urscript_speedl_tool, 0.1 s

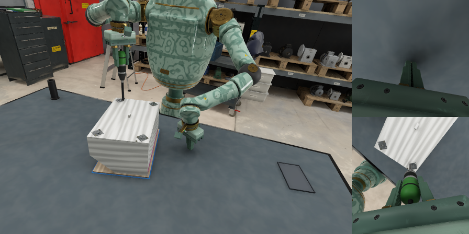R -201 237 806, 0 100 1, -71 1 -71, 34. L 119 549 684, 14 98 12, -66 0 75, 2. Base. Camera 574, 5 51 86, 100 -10 0

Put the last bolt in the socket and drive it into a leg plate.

speedl(in_tool([0.000, 0.000, 0.000, 0.00, 0.00, 0.00]), a=5) # right
rq_move(197) # right
speedl(in_tool([-0.041, 0.005, 0.014, -0.01, -0.54, 0.00]), a=5) # left
rq_move(254) # left
set_base([0.000, 0.000, 0.00])
